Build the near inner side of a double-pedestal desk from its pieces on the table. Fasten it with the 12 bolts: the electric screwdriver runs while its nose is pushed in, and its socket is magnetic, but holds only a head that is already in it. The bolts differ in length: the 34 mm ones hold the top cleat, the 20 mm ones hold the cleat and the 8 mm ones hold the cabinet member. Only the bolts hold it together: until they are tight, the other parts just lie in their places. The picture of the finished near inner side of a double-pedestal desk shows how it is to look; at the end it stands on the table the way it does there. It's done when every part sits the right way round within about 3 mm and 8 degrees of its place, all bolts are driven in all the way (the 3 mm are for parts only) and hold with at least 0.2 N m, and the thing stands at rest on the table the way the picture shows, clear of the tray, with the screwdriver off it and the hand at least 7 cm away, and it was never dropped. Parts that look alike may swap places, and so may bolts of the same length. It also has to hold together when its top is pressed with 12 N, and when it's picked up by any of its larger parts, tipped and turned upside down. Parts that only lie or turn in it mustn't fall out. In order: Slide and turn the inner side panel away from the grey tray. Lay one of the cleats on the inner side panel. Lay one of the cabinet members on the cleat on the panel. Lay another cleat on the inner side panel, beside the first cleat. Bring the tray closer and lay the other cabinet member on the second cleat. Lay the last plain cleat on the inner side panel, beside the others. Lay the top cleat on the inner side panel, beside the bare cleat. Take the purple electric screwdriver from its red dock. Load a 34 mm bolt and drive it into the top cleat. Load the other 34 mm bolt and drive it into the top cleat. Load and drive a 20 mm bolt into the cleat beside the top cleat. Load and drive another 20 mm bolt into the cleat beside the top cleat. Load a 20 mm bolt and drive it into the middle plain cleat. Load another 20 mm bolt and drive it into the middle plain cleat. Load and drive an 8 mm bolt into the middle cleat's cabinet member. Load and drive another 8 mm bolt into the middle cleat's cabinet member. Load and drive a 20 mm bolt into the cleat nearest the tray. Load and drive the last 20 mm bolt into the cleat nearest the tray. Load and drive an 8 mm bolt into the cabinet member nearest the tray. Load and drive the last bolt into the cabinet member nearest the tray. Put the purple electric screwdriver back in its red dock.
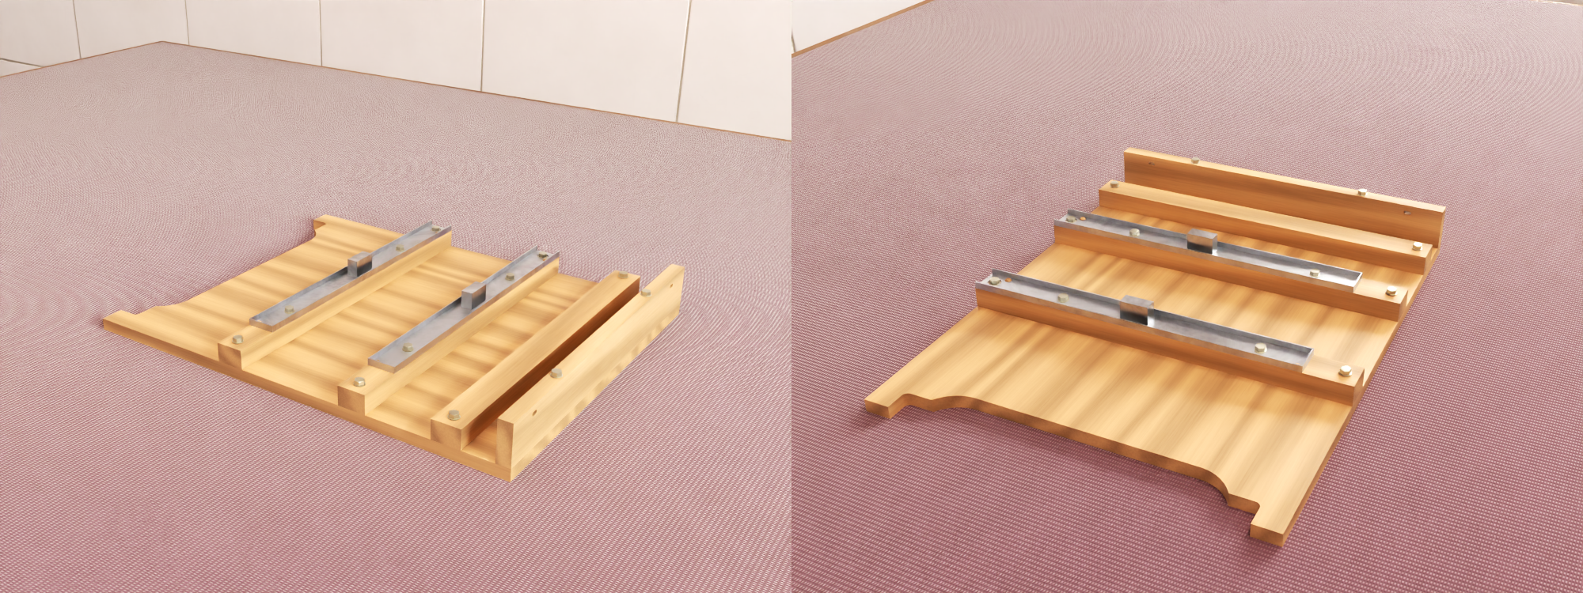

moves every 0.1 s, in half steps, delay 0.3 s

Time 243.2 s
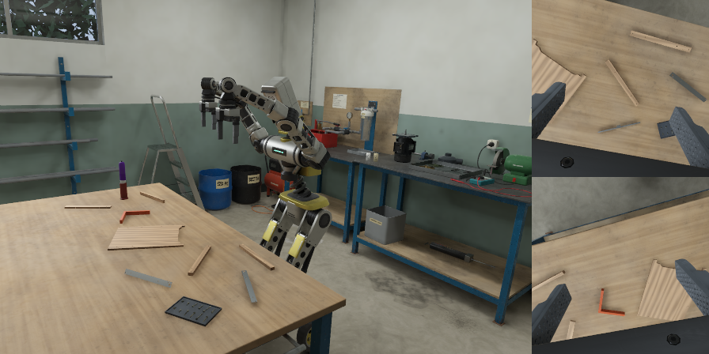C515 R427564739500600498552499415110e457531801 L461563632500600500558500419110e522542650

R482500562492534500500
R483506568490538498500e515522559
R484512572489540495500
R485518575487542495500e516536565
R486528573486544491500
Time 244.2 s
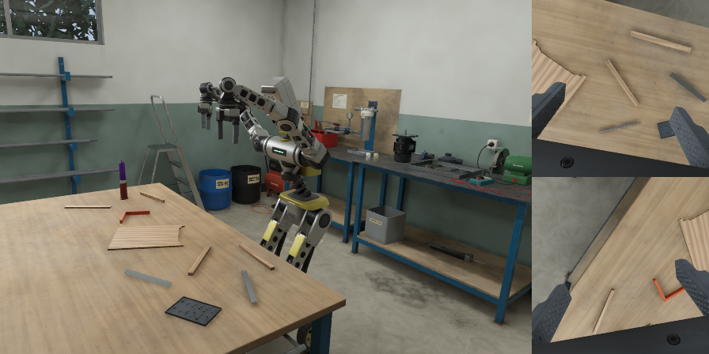C515 R419572772501597477485477404110e464548832 L461563632500600500558500419110e522542650

R507570504485532474500e487582532
R509570488486528472500e475588521
R510572474490526471500e470584508
R511572461496524470500e466578496
R509570453500524471500e460570485
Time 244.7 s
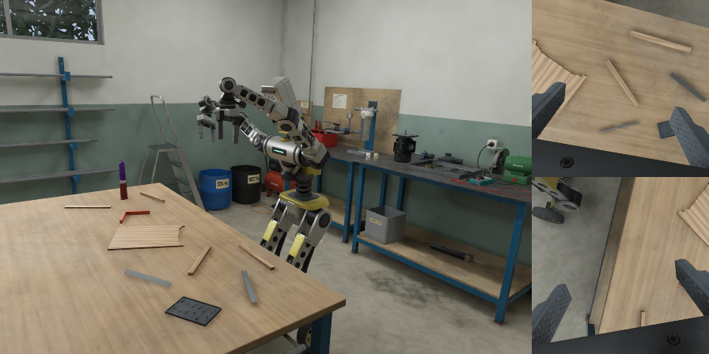C515 R420588777511592461453471417110e463565842 L461563632500600500558500419110e522542650

R503568449506524475500 Le500498500
R503566449511524478500
R501560449515526481500e459542470
R501558449518526484500e462532467 Le500502500
R501554449519524488500
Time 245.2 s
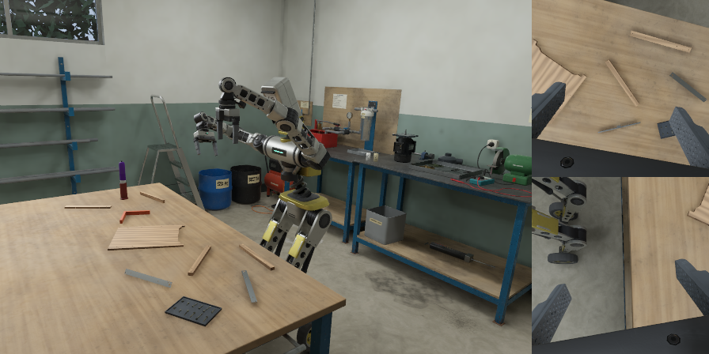C515 R422608764525587457427488432110e451587839 L461563632500600500558500419110e522542650

R504554446525526489500e458514458
R504550444526524494500e461500456 Le500498500
R506544454523522497500
R504538462522520501500e471498463
R504536464521518505500e473486463 Le500498502
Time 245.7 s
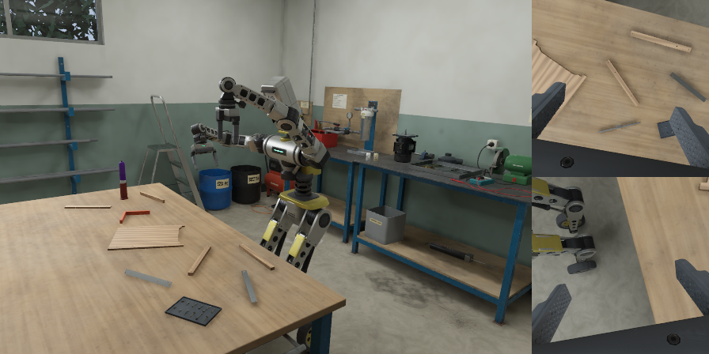C515 R423623751526591469414507449110e441593829 L461563631500600500558500419110e523541650

R503532468521518507500e477482466
R501526476519518508500e479486467 Le494510507
R501522478518516510500e480480469
R498520483516514512500e484482470 Le495508505
R497516485514514511500e486478472
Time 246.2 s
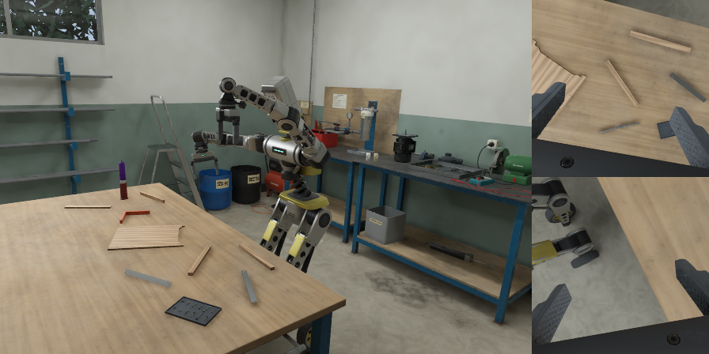C515 R423632742518597483406512467110e434590819 L461563631500600500558500419110e523541650

R496516491514512511500e489480477 Le498504502
R494512492512510511500
R493510494510510510500e494484482
R495506497508510508500 Le500500500
R496504499506508508500
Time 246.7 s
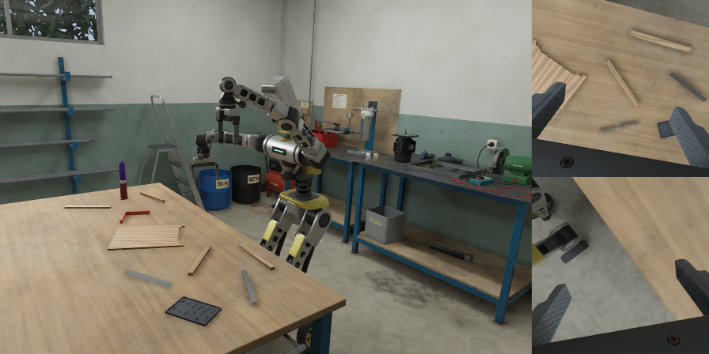C515 R422636738506600495402505480110e430585812 L461564632500600500558500419110e522542650

R496504499505504507500
R498504500503502505500e499492496
hold
hold
hold
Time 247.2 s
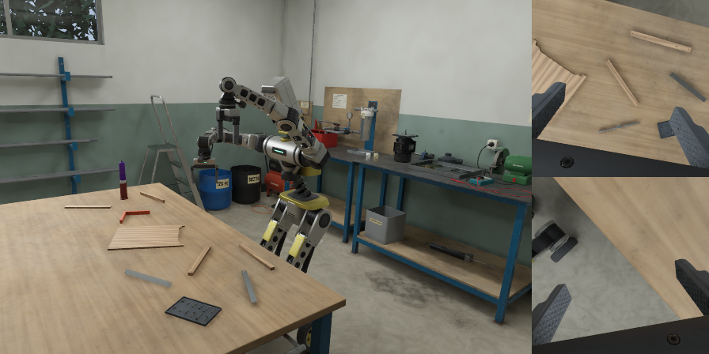C515 R421638738500600500401500486110e430582809 L461563632500600500558500419110e522542650

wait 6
R500500502500502500500 L498500502 B499500496
R500500510 L490500506500502500500 B496500487
R499500522500506500500 L480500516500506500500e476502525 B492500476
R498500534500508500500 L472498526500508500500 B488500466
R501500539500508500500 L469498530498508500500e457504554 B485501457
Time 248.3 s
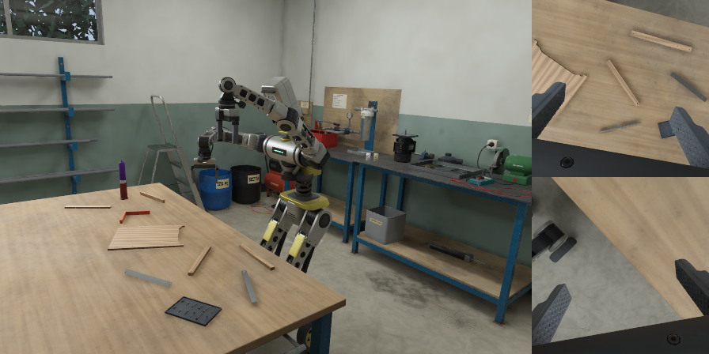C515 R422638740500600501401500489110e431582812 L459564633500600500556500417110e520542651

R504500538500508500500 L466500544503514503500e459504565 B482501449
R505500534500508500500 L471498545503514505500 B480501441
R505498532500508500500 L424546538499510514500e428578547 B478501434
R506498528500508500500 L497508522496504499500 B476502428
R505502524500506500500 L540490515496502491500 B475502424
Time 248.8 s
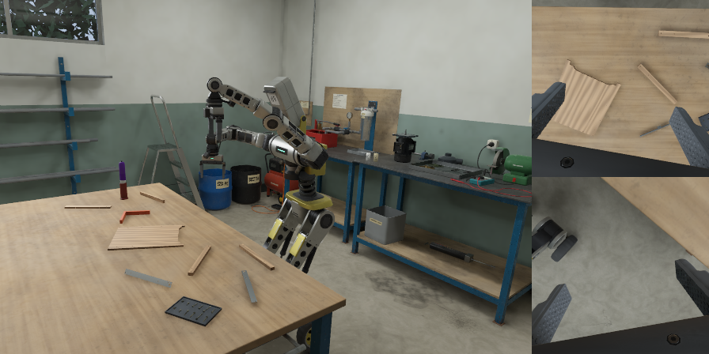C515 R432638774500600501401500513110e457584841 L442563663499600502532502405110e504544674

R514496520500504500500 L561474512495500497500 B474502421
R511498515500504500500 L505482515500508502500 B472502419
R500504510 L475490513 B472502419
R501502506 B473502419
L502498498 B474502421
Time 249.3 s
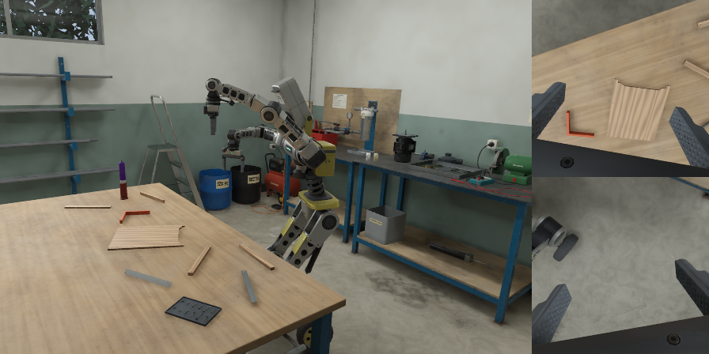C515 R457637811500600500409499542110e495585866 L439565701499600499505499400110e504538689

R499498496 L503496495 B475502425
R492500492500498500500 L451554526509498506500e460574540 B476502430
R488500489 L507516479498492498500e522462456 B478501435
R484502488500496498500 L506486462499500494500 B481501442
R486498482500494500500 L482500482507494506500e483530511 B484501450
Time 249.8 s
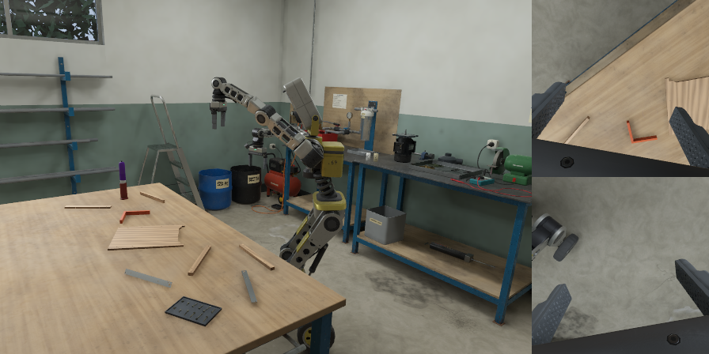C515 R496637841500600500427499568110e556585881 L439566746496600503471502404110e497549721

R478500479500492500500 L504488466501490496500e500490480 B486501458
R469504483500492500500 L512480454494490490500 B489500468
R474496478502492500500 L508468428494486499500 B493500479
R471498475500492500500 L490502442496486501500e493482441 B496500488
R464504480498492498500 L486504452498488500500e489484430
